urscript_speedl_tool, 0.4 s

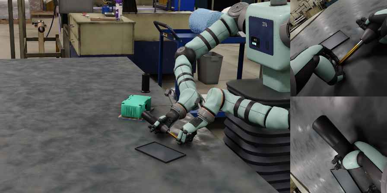R 37 524 1441, -69 -8 -72, -22 97 10, 0, tips 14 56 92, 19 39 103, 4 32 102. L 152 569 1393, -22 96 18, 72 3 70, 3, tips 14 -29 89, 15 -51 91, 5 -37 57. Base. Camera 566, 1 27 96, 100 -3 0

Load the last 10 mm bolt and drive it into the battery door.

speedl(in_tool([0.016, -0.003, 0.000, 0.00, 0.00, 0.00]), a=5) # right
rq_move(255) # right
set_thumb([0.000, 0.000, 0.000]) # right
set_index([0.000, 0.000, 0.000]) # right
set_middle([0.000, 0.000, 0.000]) # right
speedl(in_tool([0.001, 0.001, -0.014, 0.00, 0.00, 0.00]), a=5) # left
rq_move(243) # left
set_thumb([0.000, 0.005, 0.002]) # left
set_index([0.001, 0.003, 0.003]) # left
set_middle([0.000, 0.002, 0.007]) # left
set_base([0.000, 0.000, 0.000])
